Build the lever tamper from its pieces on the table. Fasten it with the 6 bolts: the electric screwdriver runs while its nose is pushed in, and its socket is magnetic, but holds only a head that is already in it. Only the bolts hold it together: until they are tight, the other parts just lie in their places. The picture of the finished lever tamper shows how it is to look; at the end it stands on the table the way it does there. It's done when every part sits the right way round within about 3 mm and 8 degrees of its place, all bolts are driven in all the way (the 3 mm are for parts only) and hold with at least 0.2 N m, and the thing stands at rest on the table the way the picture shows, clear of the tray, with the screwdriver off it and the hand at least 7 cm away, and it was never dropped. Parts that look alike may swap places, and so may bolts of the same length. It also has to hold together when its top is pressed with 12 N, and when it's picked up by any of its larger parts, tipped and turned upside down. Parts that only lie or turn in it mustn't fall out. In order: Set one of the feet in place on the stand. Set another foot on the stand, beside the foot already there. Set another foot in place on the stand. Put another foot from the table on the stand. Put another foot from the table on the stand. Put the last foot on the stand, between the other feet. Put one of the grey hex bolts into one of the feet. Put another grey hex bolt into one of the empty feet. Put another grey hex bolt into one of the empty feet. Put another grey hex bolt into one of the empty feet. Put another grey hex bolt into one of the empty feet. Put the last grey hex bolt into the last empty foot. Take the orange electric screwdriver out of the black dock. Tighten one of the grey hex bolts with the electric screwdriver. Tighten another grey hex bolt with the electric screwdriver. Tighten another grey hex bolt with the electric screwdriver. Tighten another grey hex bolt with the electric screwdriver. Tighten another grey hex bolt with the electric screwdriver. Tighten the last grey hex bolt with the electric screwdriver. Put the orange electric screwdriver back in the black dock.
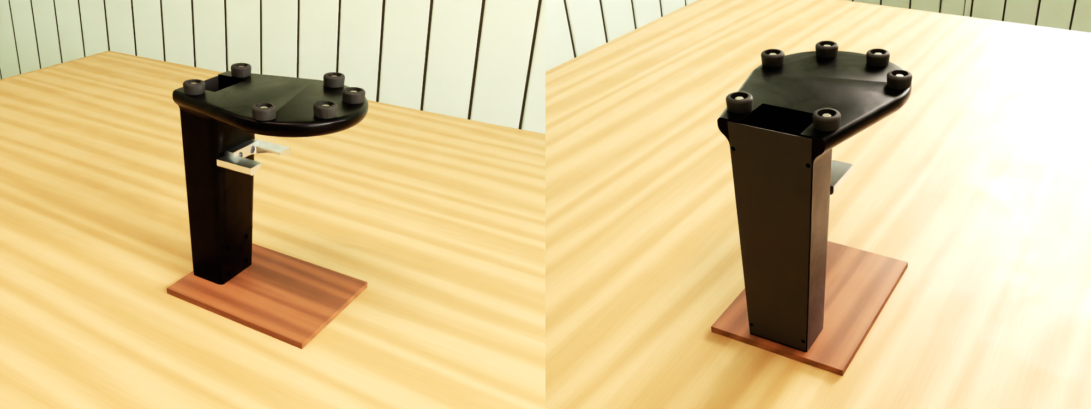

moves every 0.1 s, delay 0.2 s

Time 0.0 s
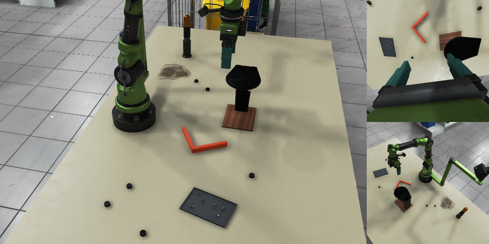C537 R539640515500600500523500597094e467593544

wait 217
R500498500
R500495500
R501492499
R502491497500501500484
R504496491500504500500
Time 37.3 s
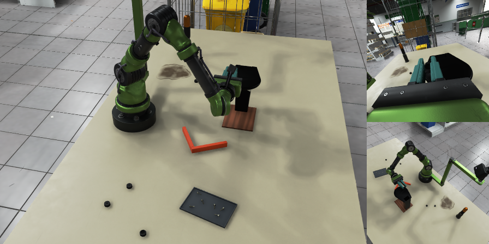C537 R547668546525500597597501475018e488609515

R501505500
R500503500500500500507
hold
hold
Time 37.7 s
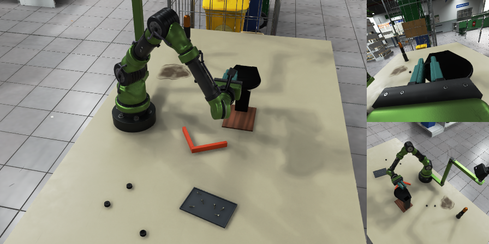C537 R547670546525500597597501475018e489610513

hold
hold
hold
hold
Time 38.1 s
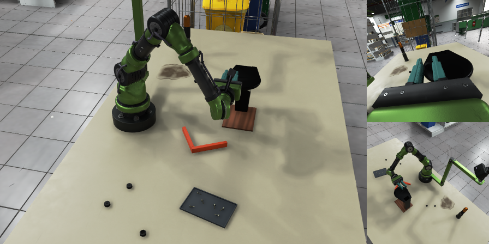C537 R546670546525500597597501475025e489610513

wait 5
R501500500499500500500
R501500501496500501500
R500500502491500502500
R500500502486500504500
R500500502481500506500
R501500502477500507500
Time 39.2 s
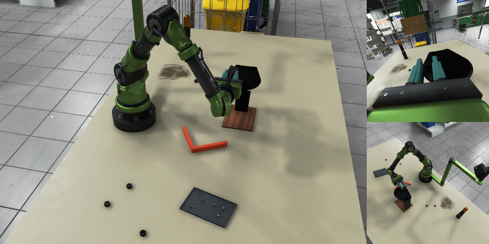C537 R547670546525510596597500475025e487606519

R501501502475500507500
R501501502474500507500
R501501501474500507500
R501501501474500507500
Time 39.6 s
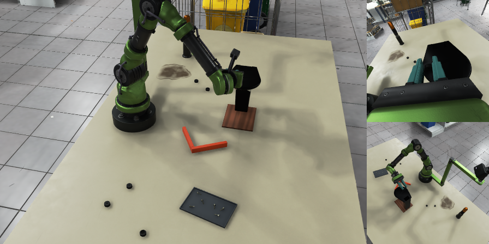C537 R547671547522545587597501475025e480598532

R500502501474500507500
R500502502475500507500
R500503502475500507500
R500503501474500507500
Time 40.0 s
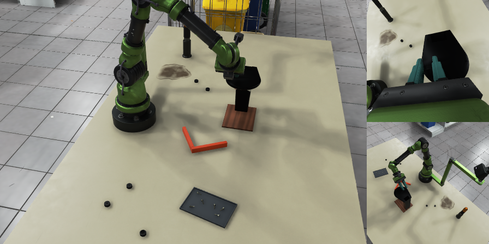C537 R547671547516577562597500475025e472595541

R500503500474500507500
R500503500475501507500
R500503500476501507500
R500503500477500507500
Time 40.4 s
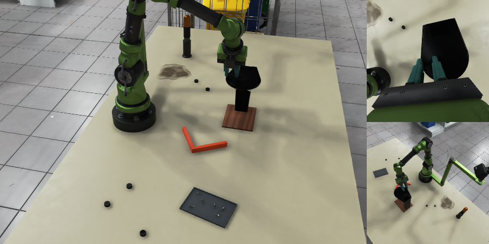C537 R547673548507596528597500475025e470594545

R500503500480500506500
R500502499483500504500
R500501499488500503500
R500500500493500502500
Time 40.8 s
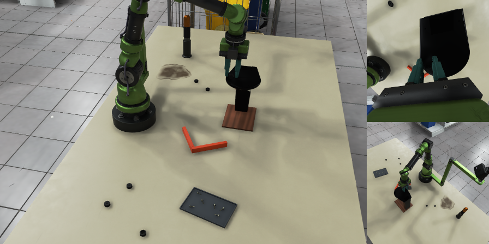C537 R547674548499600496597500475025e474595548

R500500500497500501500
hold
hold
hold
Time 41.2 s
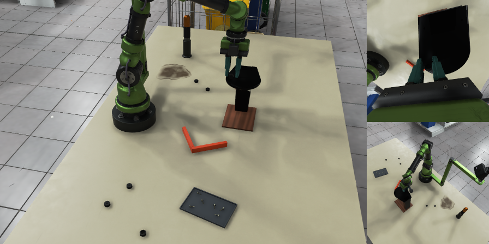C537 R547674548496599487597500475025e475595549

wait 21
R500500501499500500497
hold
hold
hold
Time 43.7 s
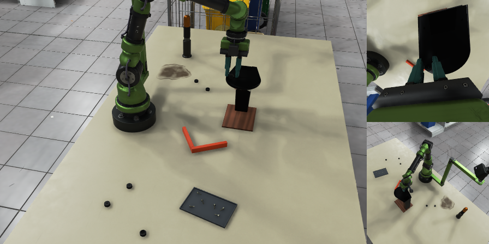C537 R547674548496599486597500475025e475595549

R500500500501500500497
hold
R500500499500500500497
hold
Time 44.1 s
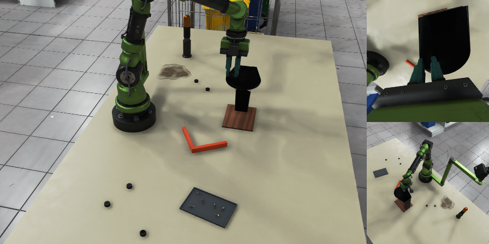C537 R547674548496599487597500475019e475595549

hold
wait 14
R500498500503500499500
R500495500507500498500
R500493500512500497500
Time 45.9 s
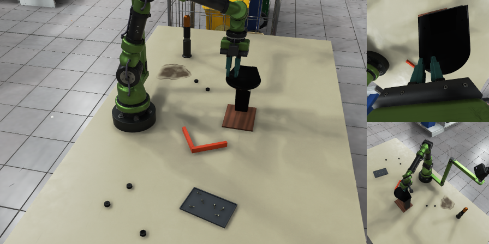C537 R547674548496599487597500475018e474595548

R500491501517500495500
R499490501522500494500
R498490501525500494500
R498491500526500493500
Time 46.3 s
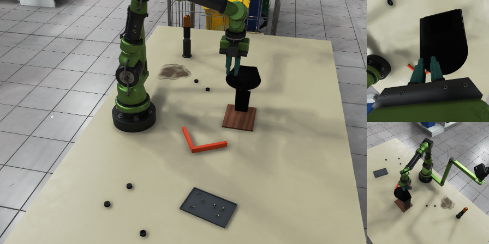C537 R547671548502600508597500475018e470594547

R498492501527500492500
R498495501527500492500
R497497500527500493500
R497498500526500493500
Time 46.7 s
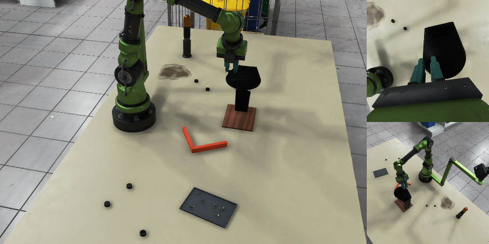C537 R546667548512588546597500475018e469594544

R497500500526500493500
R497501499527500492500
R498502498526500492500
R499503498524500493500
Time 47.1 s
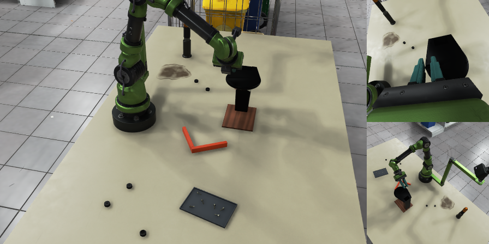C537 R545666548520561577597501474018e475596537

R499504498521499494500
R499506499516499495500
R499507500511500497500
R499507500
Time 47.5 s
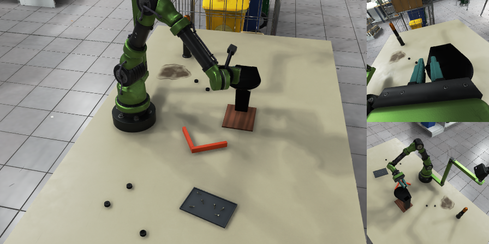C537 R544668547524529592597500475018e483601527

R499505500502500500500
R500504501
R500502501500500500509
hold
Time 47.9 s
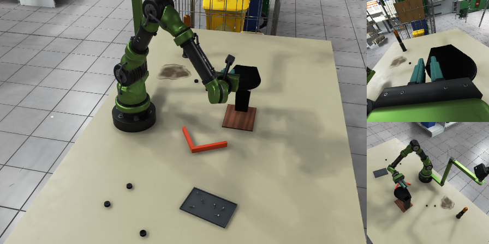C537 R544670547525521594597501474018e485603525

hold
hold
hold
hold
